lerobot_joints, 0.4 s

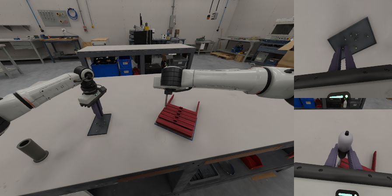R joints 104 23 -99 98 -134 82 91, 648 -97 182, 82 -14 -56, -17 -99 0, 30. L joints 82 40 -76 71 -99 96 -71, 566 297 28, 0 1 -100, -98 19 0, 12. Torso joints 222. Base. Camera 157 3 449, 82 3 -57, 4 -100 0
{"right_j1.pos": 103.7, "right_j2.pos": 22.7, "right_j3.pos": -99.4, "right_j4.pos": 98.3, "right_j5.pos": -134.3, "right_j6.pos": 81.7, "right_j7.pos": 91.0, "right_grip.pos": 23, "left_j1.pos": 82.2, "left_j2.pos": 40.5, "left_j3.pos": -76.4, "left_j4.pos": 71.5, "left_j5.pos": -98.7, "left_j6.pos": 96.2, "left_j7.pos": -71.0, "left_grip.pos": 10, "t1.pos": 222.3, "forward.pos": 0.0, "left.pos": 0.0, "turn_left.pos": 0.0}

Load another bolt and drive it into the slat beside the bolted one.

{"right_j1.pos": 103.5, "right_j2.pos": 22.8, "right_j3.pos": -99.5, "right_j4.pos": 98.2, "right_j5.pos": -134.3, "right_j6.pos": 81.5, "right_j7.pos": 91.1, "right_grip.pos": 15, "left_j1.pos": 82.5, "left_j2.pos": 40.6, "left_j3.pos": -76.7, "left_j4.pos": 70.0, "left_j5.pos": -99.1, "left_j6.pos": 96.4, "left_j7.pos": -72.6, "left_grip.pos": 8, "t1.pos": 222.2, "forward.pos": 0.0, "left.pos": 0.1, "turn_left.pos": 0.0}
